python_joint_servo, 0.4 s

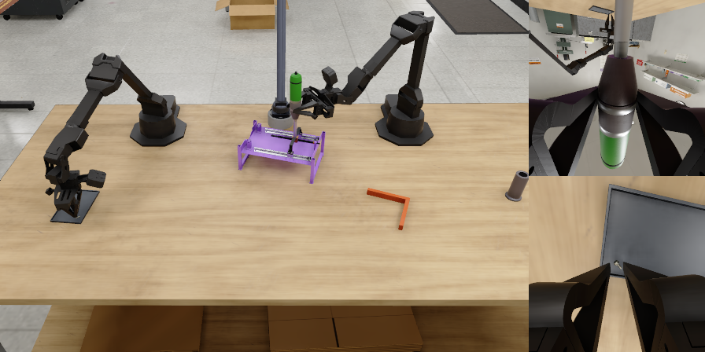R joints -18 36 75 0 69 -116, 541 -623 28, 0 0 -100, -99 -14 0, 15. L joints 64 2 132 1 -48 0, 279 32 234, 45 -89 8, 89 45 -1, 36. Camera 1519 -42 956, -78 -1 -63, -1 100 -1
right.servo_j([-0.310, 0.624, 1.305, 0.001, 1.212, -2.024])
right.gripper.move(0.015)
left.servo_j([1.112, 0.034, 2.302, 0.014, -0.843, -0.005])
left.gripper.move(0.036)

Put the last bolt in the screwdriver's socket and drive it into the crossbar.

left.gripper.move(0.026)
